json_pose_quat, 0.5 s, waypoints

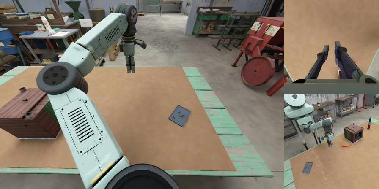R 787 65 275, 0 0 -100, -100 0 0, 18. Base. Head 0 43. Camera 239 0 582, 73 0 -68, 0 -100 0
{"arm": {"position": [0.787, 0.065, 0.275], "rotation": [0.000, 0.706, -0.708, 0.002], "gripper": 0.018}, "base": [0.000, 0.000, 0.000], "head": [0.005, 0.751]}

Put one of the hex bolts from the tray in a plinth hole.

{"arm": {"rotation": [0.000, 0.706, -0.708, 0.004]}, "base": [0.003, -0.007, 0.000]}
